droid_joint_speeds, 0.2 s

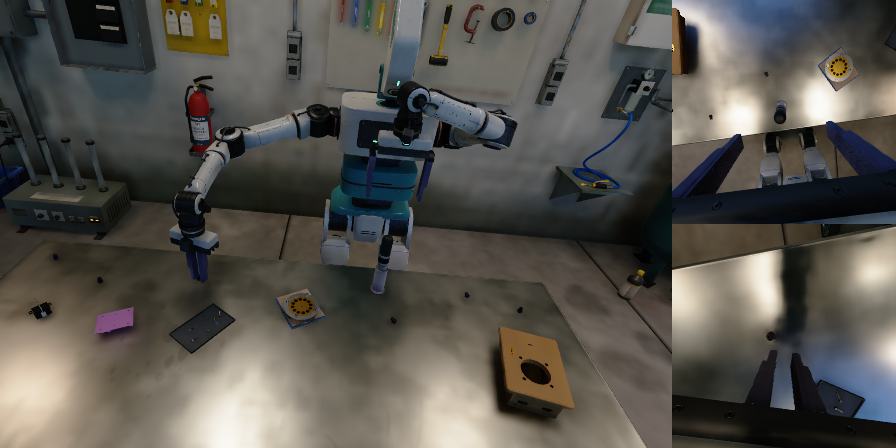R joints 69 64 -78 61 85 -79 15, 487 -551 48, 1 0 -100, 31 95 0, 22. L joints 111 7 -80 75 108 -107 73, 440 -5 369, 0 0 -100, 0 -100 0, 128. Torso joints 351. Base. Camera 1338 -185 855, -83 3 -56, -3 100 9

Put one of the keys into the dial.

[-0.13, 0.20, 0.07, 0.18, 0.03, 0.02, 1.14, 0.83, 0.00, 0.00, 0.00, 0.00, 0.00, 0.00, 0.00, 0.00, 0.000, 0.000, 0.000, 0.00]
